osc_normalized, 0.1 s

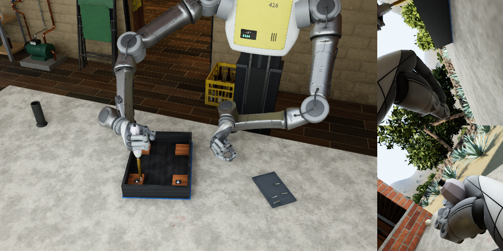R 725 -218 229, -14 99 4, 99 14 3, 0, tips 23 66 114, 22 45 69, 6 43 69, -11 40 64. L 587 2 76, 67 69 -26, -73 68 -7, 0, tips 19 -47 122, 20 -55 123, 7 -48 70, -11 -45 62. Base. Camera 1455 127 863, -77 -25 -59, -32 95 0

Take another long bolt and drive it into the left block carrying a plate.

[0.000, 0.000, 0.019, 0.000, 0.000, 0.000, 1.00, 0.000, 0.000, 0.000, 0.000, 0.000, 0.000, 0.000, 0.000, 0.000, 0.000, 0.000, 0.000, 0.000, 0.000, 0.000, 0.000, 0.000, 0.000, 1.00, 0.000, 0.000, 0.000, 0.000, 0.000, 0.000, 0.000, 0.000, 0.000, 0.000, 0.000, 0.000, 0.000, 0.000, 0.000]
